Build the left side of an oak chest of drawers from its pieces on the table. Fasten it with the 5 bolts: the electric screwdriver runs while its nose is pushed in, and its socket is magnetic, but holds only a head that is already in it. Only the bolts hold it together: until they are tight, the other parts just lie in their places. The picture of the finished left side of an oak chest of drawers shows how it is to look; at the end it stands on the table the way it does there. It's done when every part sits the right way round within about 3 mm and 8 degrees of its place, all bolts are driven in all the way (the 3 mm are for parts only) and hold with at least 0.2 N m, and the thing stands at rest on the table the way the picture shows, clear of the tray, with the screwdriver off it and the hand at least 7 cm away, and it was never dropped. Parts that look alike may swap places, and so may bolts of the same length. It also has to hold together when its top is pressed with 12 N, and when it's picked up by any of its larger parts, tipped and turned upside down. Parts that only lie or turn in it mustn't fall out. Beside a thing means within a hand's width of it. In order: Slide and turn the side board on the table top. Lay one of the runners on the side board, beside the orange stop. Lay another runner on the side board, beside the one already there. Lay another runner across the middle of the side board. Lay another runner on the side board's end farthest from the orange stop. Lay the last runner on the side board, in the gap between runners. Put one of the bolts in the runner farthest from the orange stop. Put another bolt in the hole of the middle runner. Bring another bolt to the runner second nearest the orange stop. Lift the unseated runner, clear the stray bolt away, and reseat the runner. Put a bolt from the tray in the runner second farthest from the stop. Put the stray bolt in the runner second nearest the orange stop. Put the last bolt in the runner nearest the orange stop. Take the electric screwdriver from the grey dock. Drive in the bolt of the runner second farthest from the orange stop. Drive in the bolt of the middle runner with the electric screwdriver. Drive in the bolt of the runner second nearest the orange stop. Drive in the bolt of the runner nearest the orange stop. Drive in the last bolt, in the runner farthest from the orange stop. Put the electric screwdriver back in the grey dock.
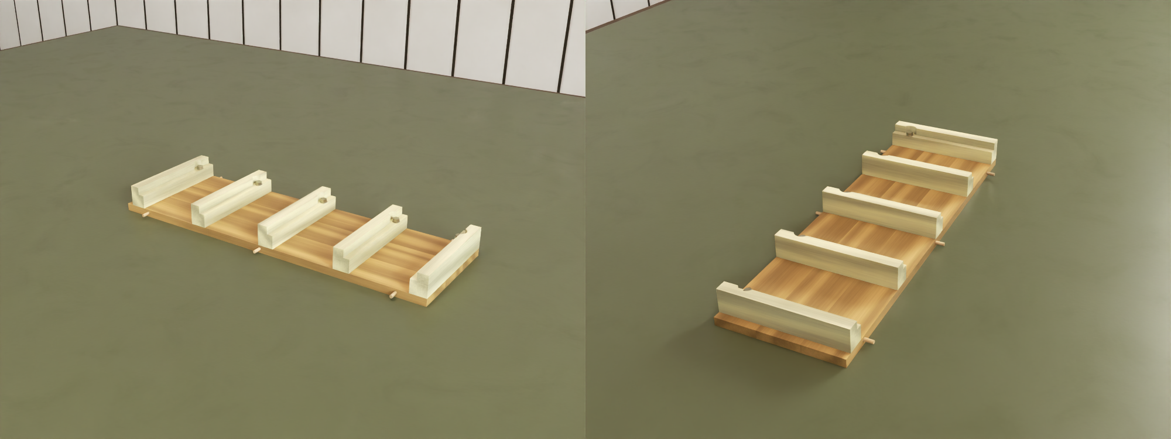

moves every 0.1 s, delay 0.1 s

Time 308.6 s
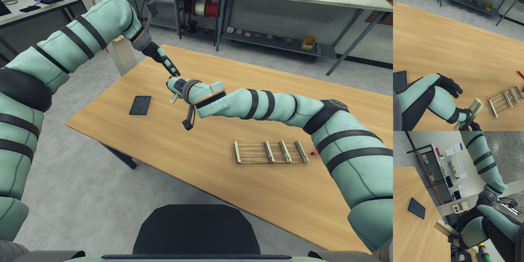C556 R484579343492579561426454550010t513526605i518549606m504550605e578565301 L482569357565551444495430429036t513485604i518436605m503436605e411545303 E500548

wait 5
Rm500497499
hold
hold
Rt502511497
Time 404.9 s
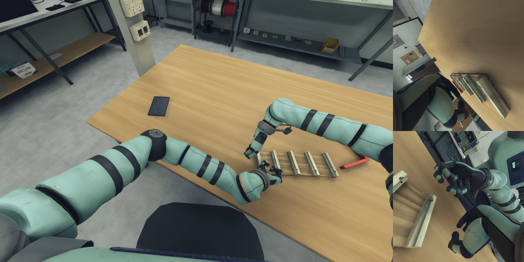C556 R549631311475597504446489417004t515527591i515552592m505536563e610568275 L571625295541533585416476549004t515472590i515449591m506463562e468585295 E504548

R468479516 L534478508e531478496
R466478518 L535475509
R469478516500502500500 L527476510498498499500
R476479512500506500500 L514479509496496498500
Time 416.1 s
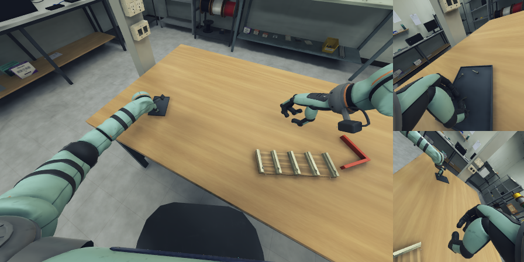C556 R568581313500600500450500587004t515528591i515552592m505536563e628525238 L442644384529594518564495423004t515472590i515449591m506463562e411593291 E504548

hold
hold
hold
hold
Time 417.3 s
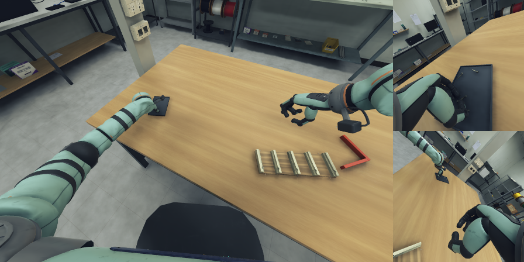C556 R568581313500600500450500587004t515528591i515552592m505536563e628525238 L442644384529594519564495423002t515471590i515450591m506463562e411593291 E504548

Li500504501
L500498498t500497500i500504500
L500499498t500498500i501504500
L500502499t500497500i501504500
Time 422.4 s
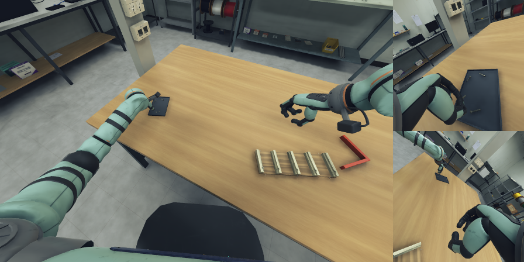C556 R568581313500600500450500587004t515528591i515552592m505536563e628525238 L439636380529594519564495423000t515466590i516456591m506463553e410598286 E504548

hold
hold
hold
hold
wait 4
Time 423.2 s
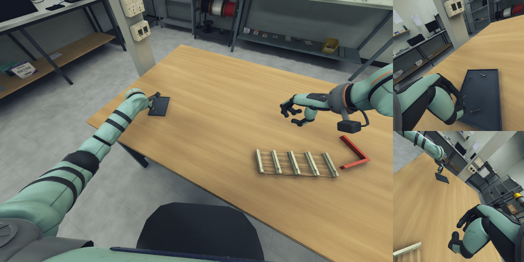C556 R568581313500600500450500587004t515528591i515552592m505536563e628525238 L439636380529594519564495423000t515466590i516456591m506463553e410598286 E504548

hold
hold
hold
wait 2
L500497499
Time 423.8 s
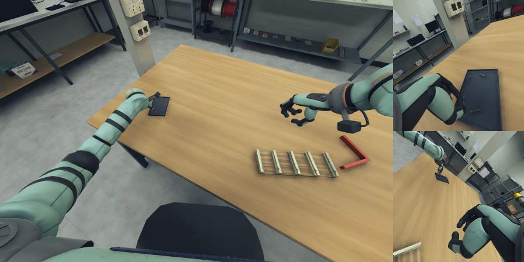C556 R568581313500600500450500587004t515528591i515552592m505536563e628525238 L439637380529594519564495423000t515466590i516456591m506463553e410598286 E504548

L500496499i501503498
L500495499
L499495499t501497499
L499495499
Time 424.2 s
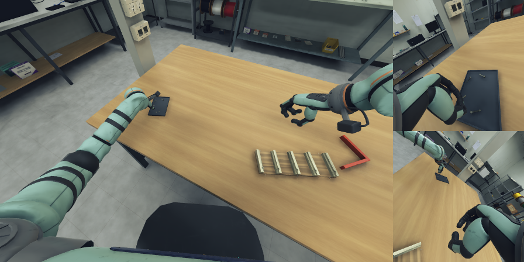C556 R568581313500600500450500587004t515528591i515552592m505536563e628525238 L439635380529594519564495423000t515466590i516456591m506463553e410598286 E504548

R500499499 L500495499m500500501
L500495499
R500498499 L500495499
hold
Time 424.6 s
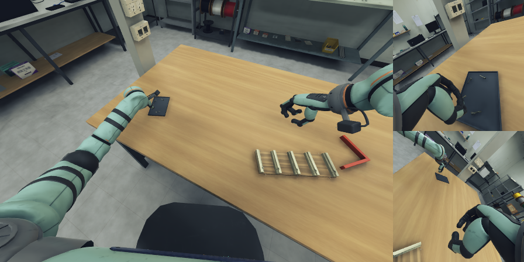C556 R569582313500600500450500587004t515528591i515552592m505536563e628525238 L439634380529594519564495423000t516466590i516456591m506463554e410598286 E504548

hold
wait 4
B500495495
B499484482
B498471466
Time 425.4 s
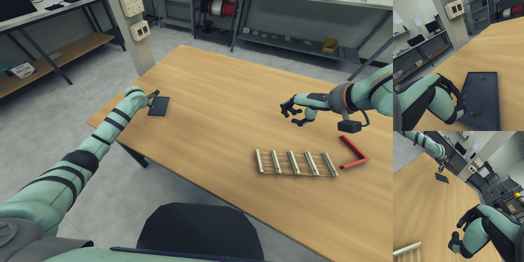C556 R569581313500600500450500587004t515528591i515552592m505536563e629525238 L440634380529594519564495423000t516466590i516456591m506463554e411598286 E504548

L506495498 B497460453
B496450442
B495444435
B495442433
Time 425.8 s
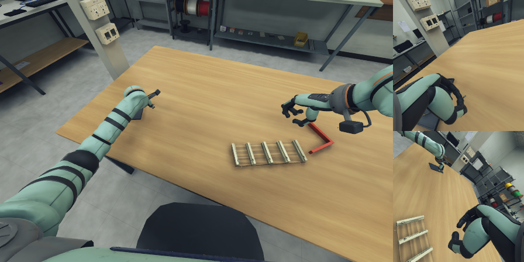C556 R570581312500600500450500587004t515528591i515552592m505536563e630525236 L440634380529594518564495423000t516466590i516456591m506463554e412598285 E504548

B495443434
B495449440
B496457450
B498468463
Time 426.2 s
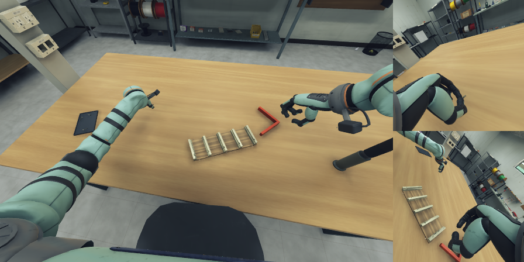C556 R568582312499600500450500587004t515528591i515552592m505536563e627525237 L439633380529594519564496423000t516466590i516456591m506463554e408598285 E504548

B499481478
R494498501
hold
hold
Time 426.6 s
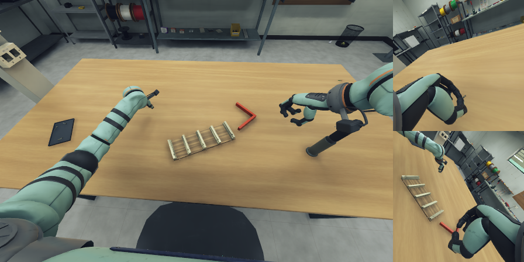C556 R567582313499600500450500587004t515528591i515552592m505536563e626525239 L438633380529594519564496423000t516466590i516456591m506463554e408598286 E504548

hold
hold
hold
hold
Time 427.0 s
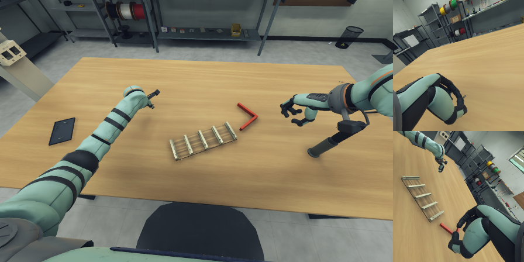C556 R569582313500600500450500587004t515528591i515552592m505536563e628525238 L439633380529594519564495423000t516466590i516456591m506463554e410598286 E504548

hold
hold
hold
hold
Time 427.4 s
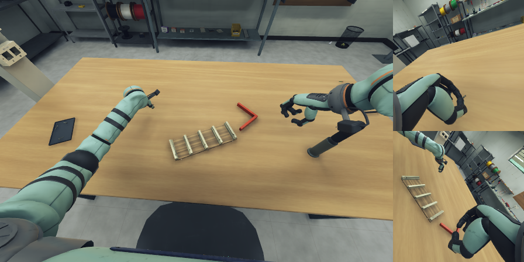C556 R569581313500600500450500587004t515528591i515552592m505536563e628525238 L439634380529594519564495423000t516466590i516456591m506463554e410598286 E504548

hold
hold
hold
hold
R499499499 L501498498500502500500
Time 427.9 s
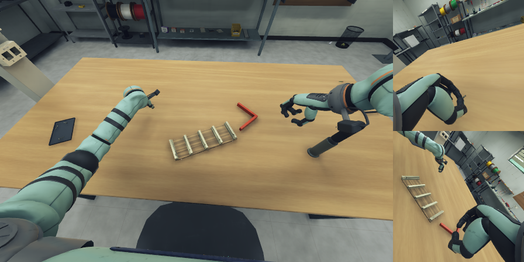C556 R569581313500600500450500587004t515528591i515552592m505536563e628525238 L439633380529594519564495423000t516466590i516456591m506463554e410598286 E504548

R498500500500499501500 L503497495500504500500
R496501501 L504496493500506500500
R494502501500498501500 L506496491500509500500
R491503502500497502500 L510495488500512500500
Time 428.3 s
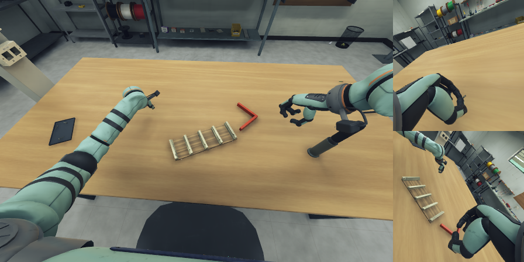C556 R568582313499600500449500586004t515528591i515552592m505536563e628525239 L440633379530594517560495420000t516466590i516456591m506463554e409598285 E504548

R490504503500497502500 L512493486500515500500
R490505504500497502500 L514493484500517499500
R489506504500497503500 L515493483500518499500
R489506503500497503500 L515493483500519500500
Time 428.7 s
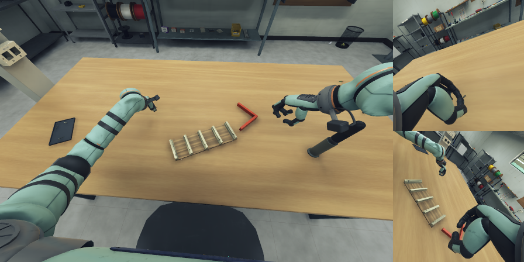C556 R564585315496600499445498584004t515528591i515552592m505536563e628527243 L446631373533594510541496409000t516466590i516456591m506463554e404598282 E504548

R488505504500497502500 L515493483500519500500
R488505504500497502500 L514493483499519499500
R489506504499497503500 L515493483499519499500
R489506504499496503500 L515493483500518499500
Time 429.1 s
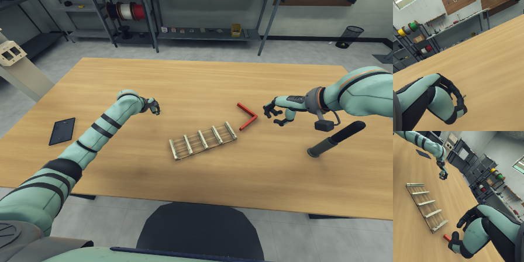C556 R559588317492600498442497581004t515528591i515552592m505536563e627530248 L453629365534594500513496401000t516466590i516456591m506463554e400597280 E504548

R489505504500496503500 L515492482500518499500
R489505503500497503500 L515492483500519500500
R489505503500497503500 L515492483499519500500
R489505504500497502500 L515493483499519499500
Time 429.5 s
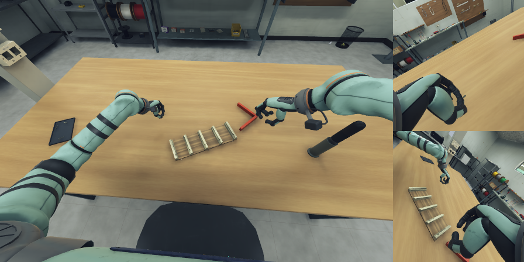C556 R554591320488599497437495578004t515528591i515552592m505536563e626533254 L459626357533594491485496401000t516466590i516456591m506463554e397595279 E504548

R489505504500497502500 L515493483500519499500
R489505504500496503500 L515493484500518500500
R489505503500496503500 L515495483499518500500
R490506503500497503500 L515496482499519499500
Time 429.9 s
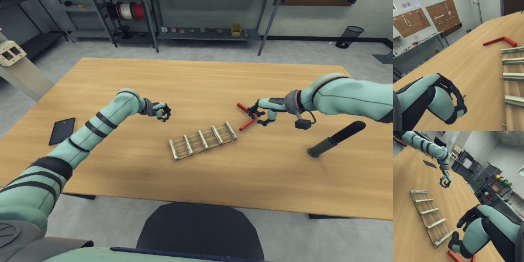C556 R549594322484599495433493574004t515528591i515552592m505536563e625536258 L466624349529594482458496409000t516466590i516456591m506463554e396593280 E504548

R489506503500497503500 L515497482500519499500
R489506504500497502500 L515497483500518500500
R488506504500497502500 L515497483499518500500
R489506504500496503500 L514497483499518500500
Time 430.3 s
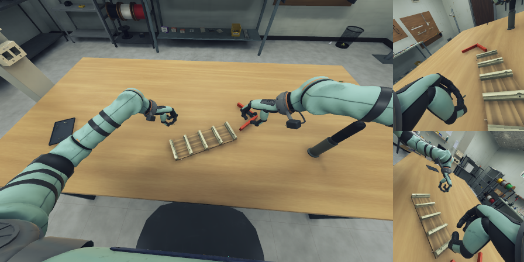C556 R544597324480598494430490571004t515528591i515552592m505536563e623540263 L472623341522594475434495425000t516466590i516456591m506463554e397592282 E504548

R489507504500496503500 L514497483500518500500
R488507504500497503500 L515496483500519499500
R488506503500497503500 L515496482500519499500
R489506504500497502500 L515495481500518500500
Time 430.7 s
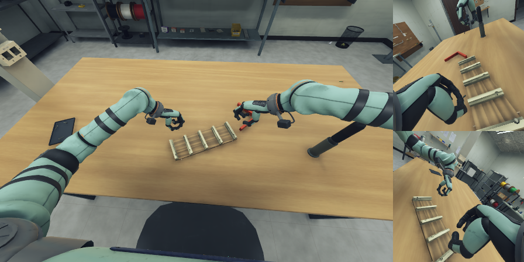C556 R539601326476597492427487567004t515528591i515552592m505536563e620545268 L478622334514594469415495447000t516466590i516456591m506463554e400591285 E504548

R488506504500497502500 L516496481499518500500
R488506504500497503500 L516497482499518500500
R489505504500497503500 L516497483500518500500
R489505503500496503500 L516496484501518500500e517501509
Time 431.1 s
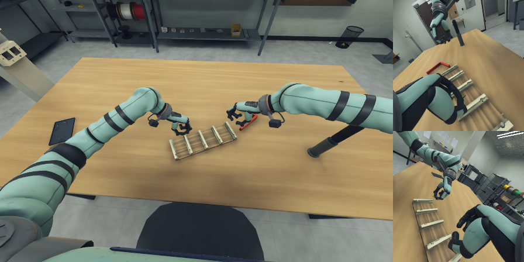C556 R534604329473596490424485563004t515528591i515552592m505536563e617549272 L485621325505594466404495473000t516466590i516456591m506463554e405591289 E504548

R489506503500496503500 L515497484501518499500
R490506504500497502500 L513498486502517498500
R490506503500498502500 L511499488504515497500
R490506502500498502500 L509499490506514496500
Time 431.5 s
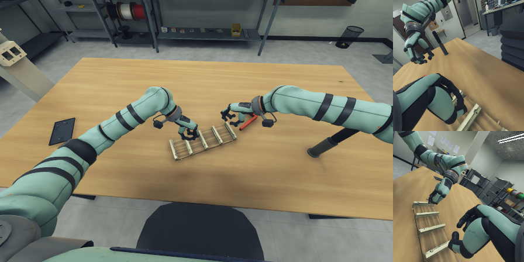C556 R529607331470595488421482559004t515528591i515552592m505536563e614555275 L491621319497595468400497500000t516466590i516456591m506463554e412591292 E504548

R491506502500497502500 L506500494508514494500
R491505502500497502500e492509507 L505501497509513492500
R491505502500498502500 L504501499510512491500
R491506503500498502500 L503501499511511491500
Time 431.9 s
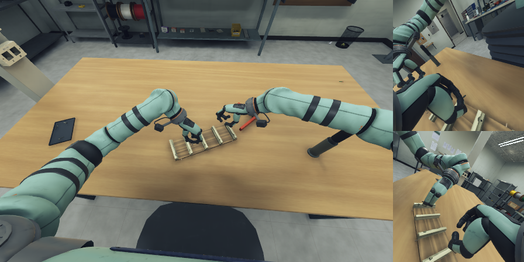C556 R525611332467593486419480555004t515528591i515552592m505536563e611559278 L495621317500598479402505521000t516466590i516456591m506463554e415594292 E504548

R491505502500498502500 L503501499511511491500
R492505502500498502500 L503502499510511491500
R492506502500497502500 L503502500511511491500
R492505503 L503502500511511491500
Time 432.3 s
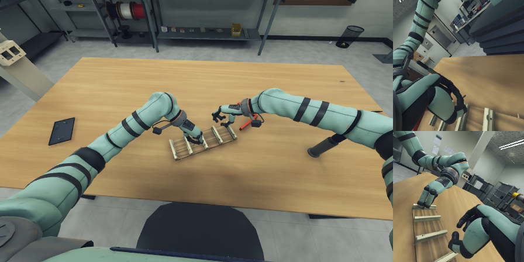C556 R521613333465592485418477553004t515528591i515552592m505536563e608563280 L497622317512599494409513539000t516466590i516456591m506463554e416598288 E504548

R492505503500498501500 L502502500511512491500i500503498
R492506503500497502500 L502502500511512491500e507511490
R492506503500498502500 L502502500511511491500
R492505502500498502500 L502502499511511491500
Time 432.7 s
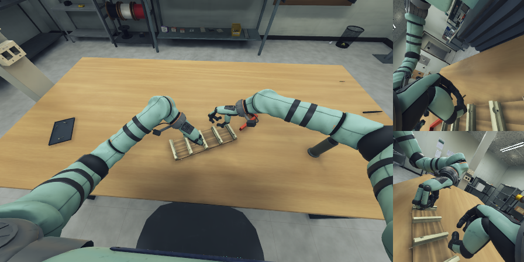C556 R518617335463591483417475549004t515528591i515552592m505536563e604568282 L499624318527596507420518558000t516466590i516456591m506463554e417603284 E504548

R491505502500498502500 L503502499511511491500
R492506503500498502500 L503502501511511491500
R493506503500498502500 L503503501511512491500
R492505503500498502500 L503503500511512491500t500497499
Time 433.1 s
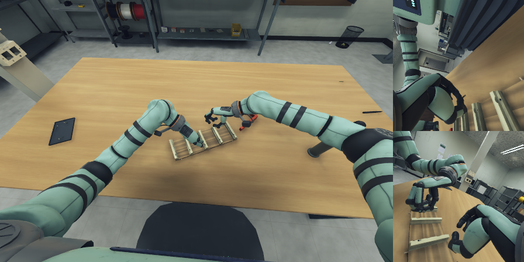C556 R514620337461590481416473547004t515528591i515552592m505536563e599573283 L501625319542589517434517573000t516466590i516456591m506463554e419606280 E504548

R491505502500497501500 L503502500511511491500
R492506502500498501500 L503503500511511491500
R492506502500498502500 L503503500511511491500
R491505502500498502500 L503502501511511491500
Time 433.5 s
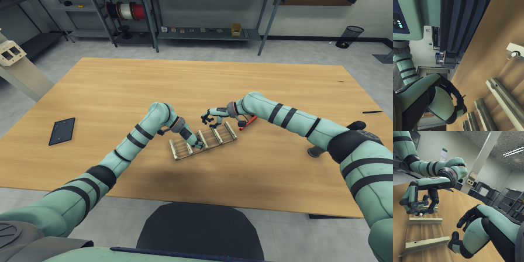C556 R510624339459589479415471543004t515528591i515552592m505536563e593578285 L503627319560577522453511588000t516465590i516456591m506463554e423610277 E504548

R492505503500498502500 L503502501511511491500
R492505503500498502500 L503503501511511491500t500498499
R492505503500498502500 L503503501511511491500
R492505502500497501500 L503503501511511491500
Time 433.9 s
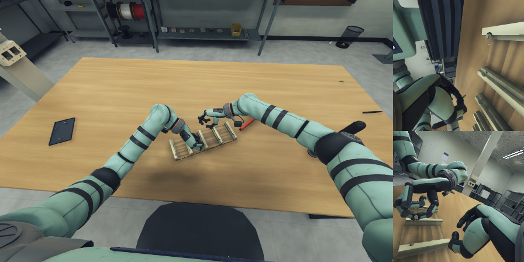C556 R507626340457587477414468541004t515528591i515552592m505536563e589581286 L505628320573565522468503595000t516465590i516456591m506463554e425611276 E504548

R492505502500497501500 L503503501511512492500
R493506502501498502500 L503503501511512492500
R493505502500498502500 L503503501511511491500
R493504502500498501500 L504502501510510491500
